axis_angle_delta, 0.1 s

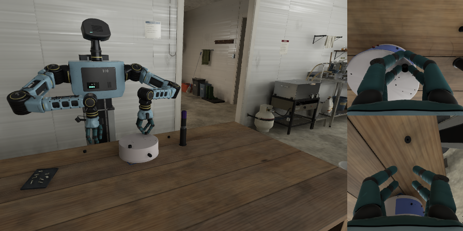R 337 -73 851, -7 3 -100, -90 44 8, 30, tips 19 -23 131, 19 23 131, -19 23 131, -19 -23 131. L 372 197 874, -12 0 -99, -1 100 0, 0, tips 19 4 131, 19 -8 131, -19 -14 131, -19 14 131. Base. Camera 1442 -149 1320, -85 42 -30, 44 90 2

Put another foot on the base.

right position: -2.4 -2.1 -0.9; rotation: -0.11 0.08 -0.99 22.7; gripper: 3.2; thumb: 0.0 -0.1 0.0; index: 0.0 0.0 0.0; middle: 0.0 0.0 0.0; ring: 0.0 0.0 0.0
left position: 0.0 0.0 0.0; thumb: 0.0 -0.5 -0.2; index: 0.0 0.8 -0.3; middle: 0.0 0.9 -0.3; ring: 0.0 -0.9 -0.3
